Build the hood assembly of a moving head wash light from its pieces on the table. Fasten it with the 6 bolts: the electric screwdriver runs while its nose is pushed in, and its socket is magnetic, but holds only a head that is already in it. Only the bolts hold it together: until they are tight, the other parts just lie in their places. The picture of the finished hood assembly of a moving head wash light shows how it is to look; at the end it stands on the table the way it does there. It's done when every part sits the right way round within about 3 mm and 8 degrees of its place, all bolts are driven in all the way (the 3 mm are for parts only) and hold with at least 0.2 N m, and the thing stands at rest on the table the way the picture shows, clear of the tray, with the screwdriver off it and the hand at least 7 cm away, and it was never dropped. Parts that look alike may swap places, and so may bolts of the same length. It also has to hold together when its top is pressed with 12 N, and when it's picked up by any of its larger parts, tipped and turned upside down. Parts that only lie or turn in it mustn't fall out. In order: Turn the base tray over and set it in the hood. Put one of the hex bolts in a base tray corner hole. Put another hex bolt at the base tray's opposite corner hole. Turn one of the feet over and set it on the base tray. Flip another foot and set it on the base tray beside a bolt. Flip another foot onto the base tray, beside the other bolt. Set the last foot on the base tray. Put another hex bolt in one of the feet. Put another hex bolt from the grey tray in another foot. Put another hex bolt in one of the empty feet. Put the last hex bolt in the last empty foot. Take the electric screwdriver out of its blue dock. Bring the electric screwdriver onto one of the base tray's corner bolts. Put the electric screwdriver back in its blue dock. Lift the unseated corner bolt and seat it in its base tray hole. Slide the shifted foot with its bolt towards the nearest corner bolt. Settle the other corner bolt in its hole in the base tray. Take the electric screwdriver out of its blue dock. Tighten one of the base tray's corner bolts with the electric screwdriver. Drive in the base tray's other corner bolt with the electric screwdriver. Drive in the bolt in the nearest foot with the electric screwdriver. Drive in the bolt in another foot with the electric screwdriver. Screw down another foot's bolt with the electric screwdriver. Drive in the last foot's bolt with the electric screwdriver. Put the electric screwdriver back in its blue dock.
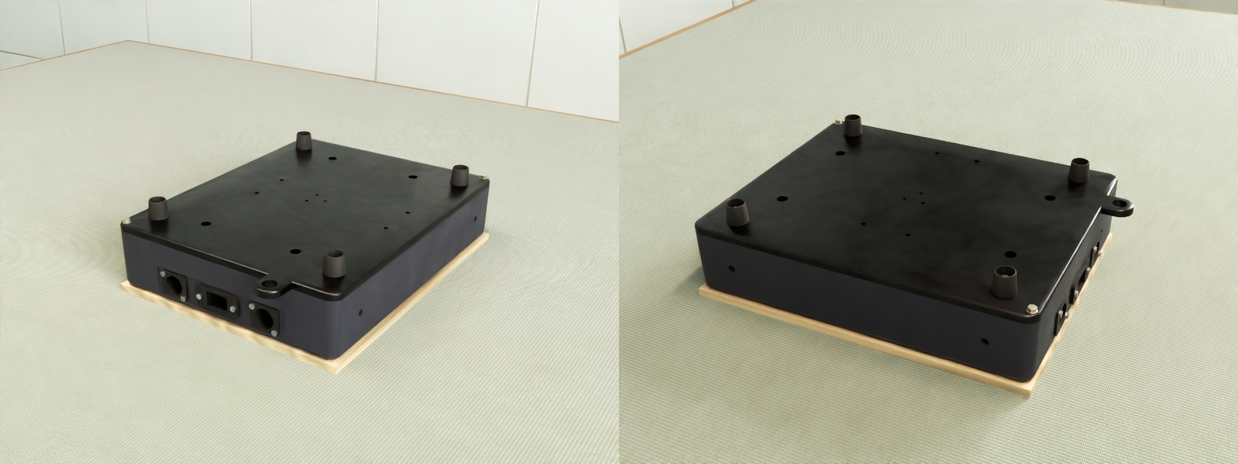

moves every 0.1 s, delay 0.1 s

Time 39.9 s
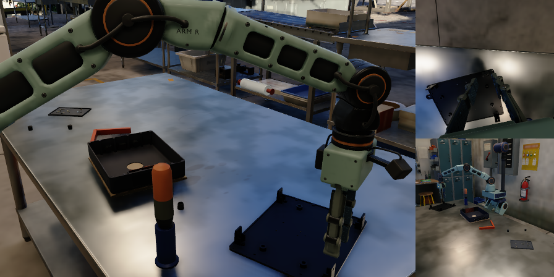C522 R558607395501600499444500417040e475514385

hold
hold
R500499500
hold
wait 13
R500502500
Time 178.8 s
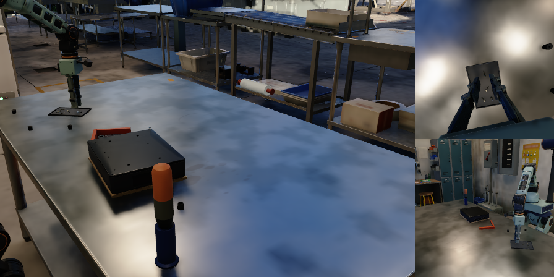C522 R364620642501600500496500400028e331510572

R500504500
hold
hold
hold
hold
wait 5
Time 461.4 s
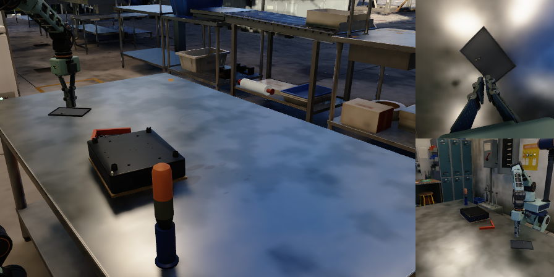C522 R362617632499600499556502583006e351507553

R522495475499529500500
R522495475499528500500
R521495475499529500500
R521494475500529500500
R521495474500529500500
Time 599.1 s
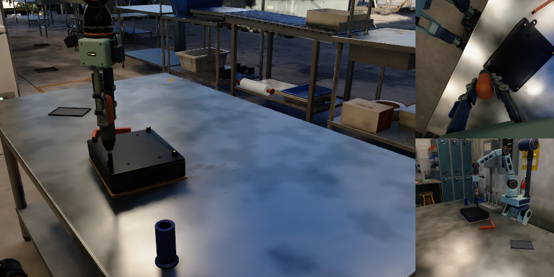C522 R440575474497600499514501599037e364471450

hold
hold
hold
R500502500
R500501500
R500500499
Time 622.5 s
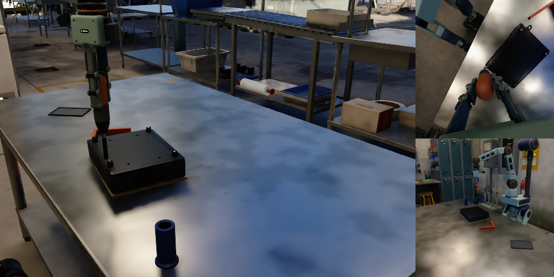C522 R438563472497600498514502599037e358469450

R500495500
hold
hold
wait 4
B500497500
B500494500
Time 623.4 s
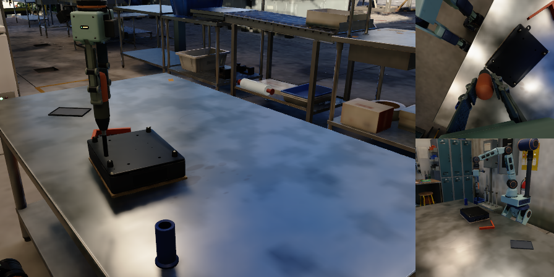C522 R438561472497600498514502599037e357469450

B500491500
B500488500
B500485500
B500482500
B500479500
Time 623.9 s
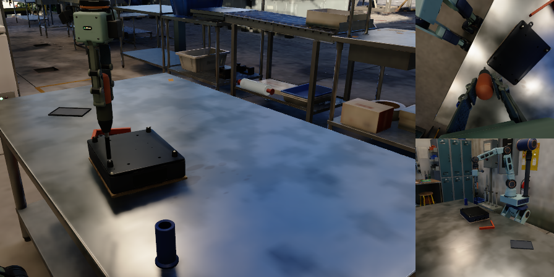C522 R441561468497600498514502599037e360469445

B500477500
B500475500
B500473500
B500471500
B501468499
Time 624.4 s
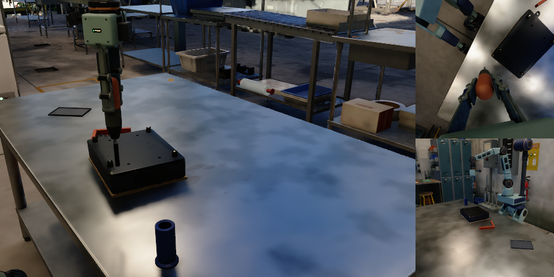C522 R449561457497600498514502599037e368469435

B501466499
B500465500
B500464500
B500463500
B500462500
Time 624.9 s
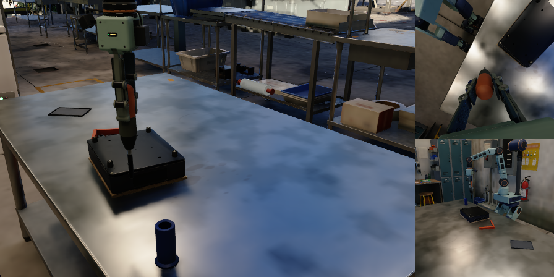C522 R460561442497600498514502599037e379469420

B500461500
B500461500
B500461500
B500461500
B500461499
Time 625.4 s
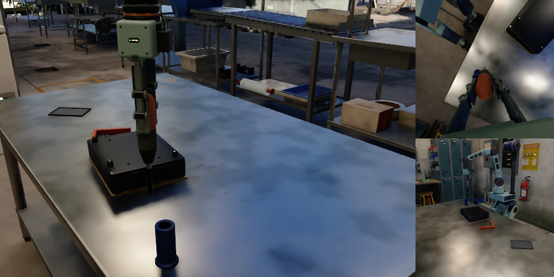C522 R473561425497600498514502599037e392469403

B501462499
B501463500
B500464500
R499498500 B500465500
B500466500
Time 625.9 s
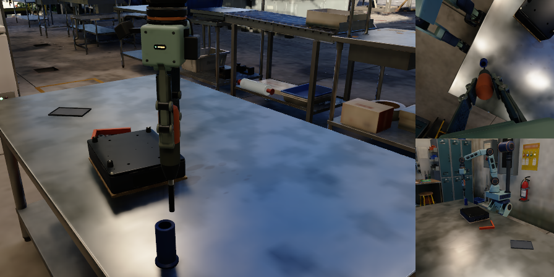C522 R485561408497600498514502599037e404469386

B500468500
B500470500
B500472500
B500474500
B500476500
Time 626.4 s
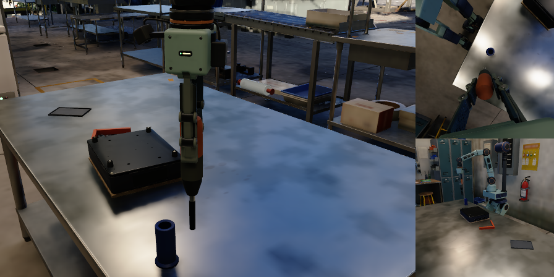C522 R496561394497600498514502599037e414469372

B500479500
B500482500
B500485500
B500488500
B500491500
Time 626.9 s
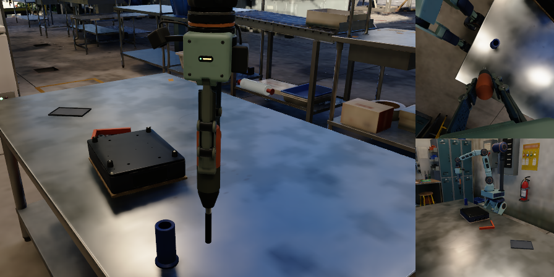C522 R502561385497600498514502599037e421469363

B500494500
B500497500
hold
hold
hold
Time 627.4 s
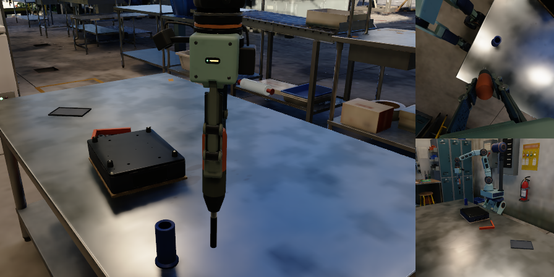C522 R504561383497600498514502599037e422469361

hold
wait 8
R497498504
R493497509
R486495516
R480494522
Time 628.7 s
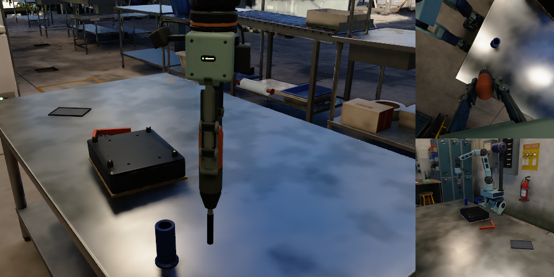C522 R502561386497600498514502599037e421469361

R475494529
R470495533
R469498534
R472502533
R479506526
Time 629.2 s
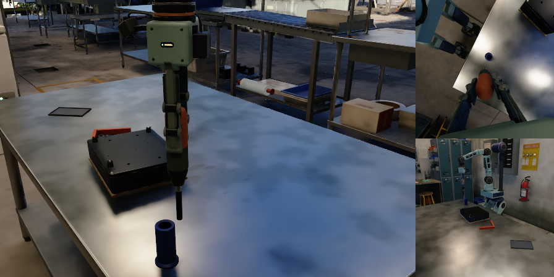C522 R487559402498600498514502599037e413468362

R484507518
R490507510
R496506504
R499504501
hold
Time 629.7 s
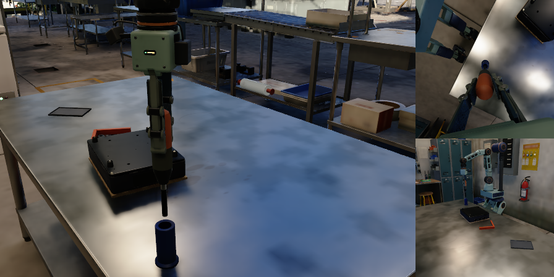C522 R481563409497600498514502599037e411468363

R500498500500499500500
R500498500
hold
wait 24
R500500500
R499502501
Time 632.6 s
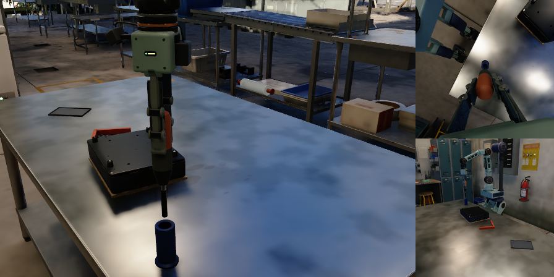C522 R481564409497600498513502599037e411468363

R499507502
R499513502
R499518501
R499521501
R499524500
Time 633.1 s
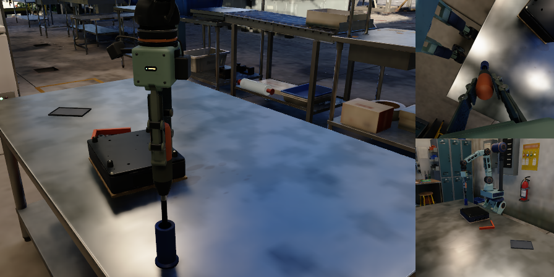C522 R481569410497600498513502599037e413468364

R500524500
R500522500
R500518500
R500513500
R500511500
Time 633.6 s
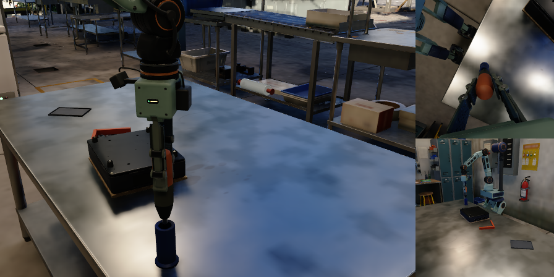C522 R481582410497600498513502599037e419469365

R500508500
R500506500
R500503500
hold
hold
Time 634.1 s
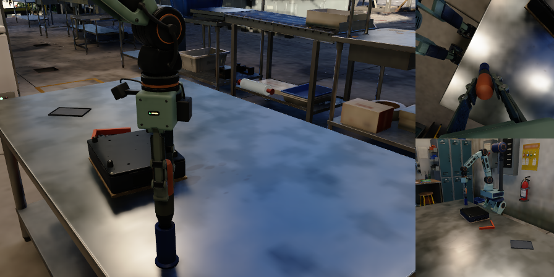C522 R481587410497600498513502599037e422469366

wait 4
R500500500
R499501500
R499502500
hold
R500501500
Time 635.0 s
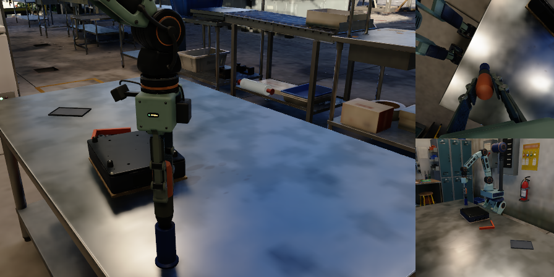C522 R480588410497600498513502599037e422470366

R500502501
R500498500
R500497501
hold
hold
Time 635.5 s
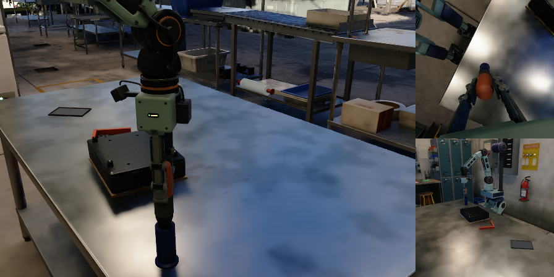C522 R480588410497600498513502599037e423470366

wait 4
R500500501
R500501501
R500503501
R500498501
hold
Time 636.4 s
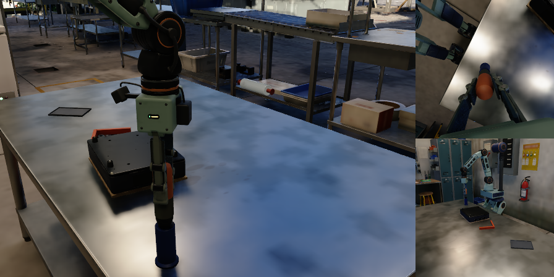C522 R480589410497600497513503599037e423470367

hold
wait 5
R500501501
R500502500
R500498500500500500500
R500497501
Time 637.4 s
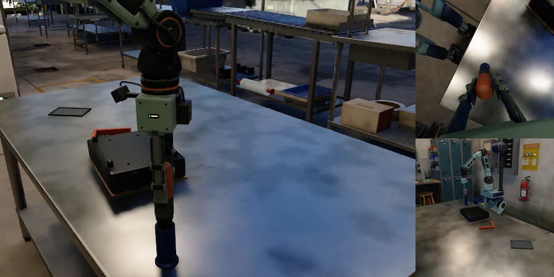C522 R480589410497600498513503599037e423470367

hold
hold
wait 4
R500500500501501500525
hold
hold
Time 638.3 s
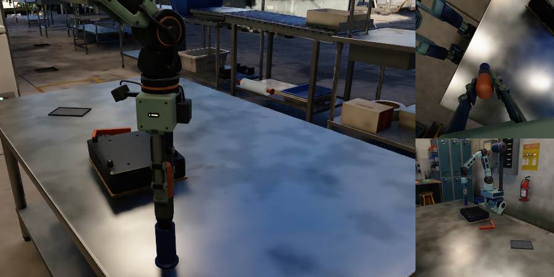C522 R480588410497600498513503599038e423470366

hold
hold
R499498500
R499494500
R500490500
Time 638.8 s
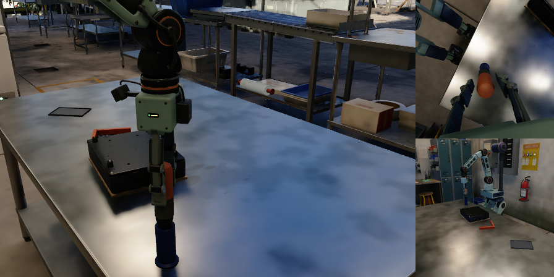C522 R480588410497600498514502599062e422469366

R500486500
R500481500
R500475499
R501469499
R501467500
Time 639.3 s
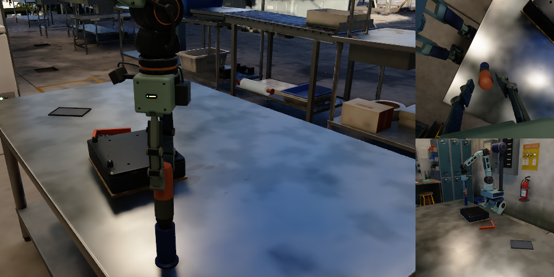C522 R480579410497600498514502599062e417468365

R500470500
R500477500
R500484500
R500491500
R500496500
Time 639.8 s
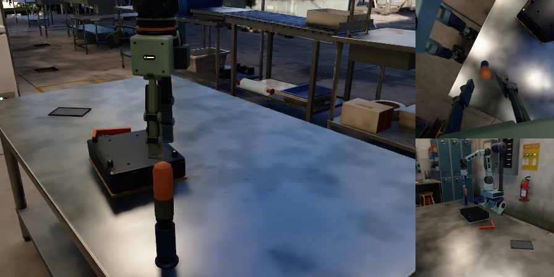C522 R480564410497600498514502599062e412468363

hold
hold
hold
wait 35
R499501501
R498502502501502501500
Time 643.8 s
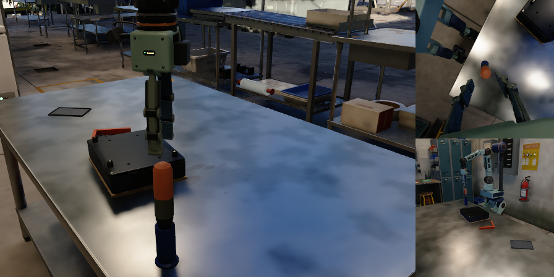C522 R480563410497600498514502599062e411468363

R496503504501505502500
R494505506501508503500
R492506508502510504500
R490507510502512505500
R488509511502514507500
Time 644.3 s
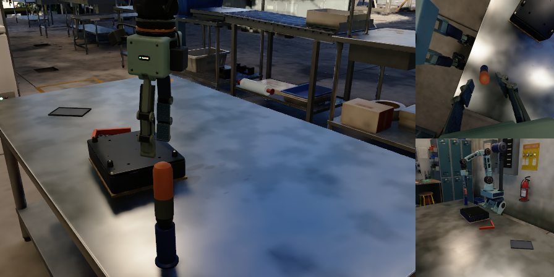C522 R478566412493600501525501597062e413468363

R487510513502516508500
R485510514501518509500
R483511516501521510500
R481511517500523511500
R480511518499524512500
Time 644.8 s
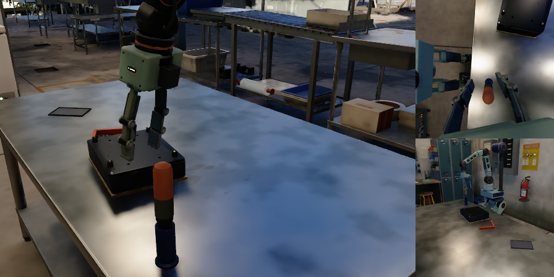C522 R469572420478597509558506581062e418469365

R478511519498526514500
R478510520497527515500
R476510521495529516500
R475510522494530518500
R475509522492531519500e513505511
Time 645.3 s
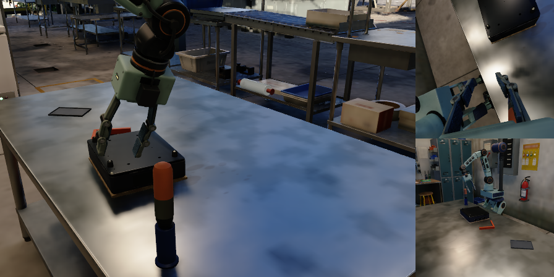C522 R456578431459589518586531541062e425470369

R475508522490532520500
R474507523488533522500
R475507523485534523500
R476506523483533524500
R476506523482532525500
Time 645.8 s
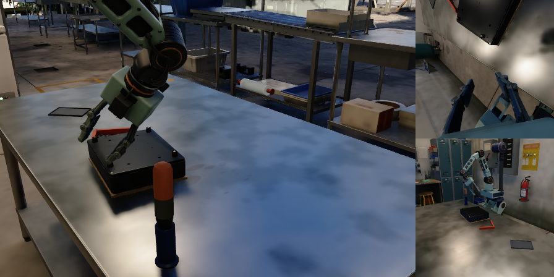C522 R442582443441575530572566476062e433473375

R477506522480533526500
R478506522478532527500
R479505522477531527500e511509517
R481505521476529527500
R482506521474529529500
